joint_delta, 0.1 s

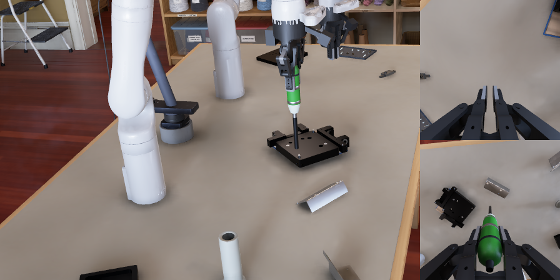R joints 16 12 1 95 0 73 -19, 433 -226 294, 0 0 -100, -8 -100 0, 31. L joints -5 18 -12 114 5 49 26, 420 299 171, 0 0 -100, -58 -81 0, 10. Camera 810 -1582 851, -36 82 -44, 93 35 -12

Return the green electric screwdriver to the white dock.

R392478461509508514627469 L500500500500500500500500
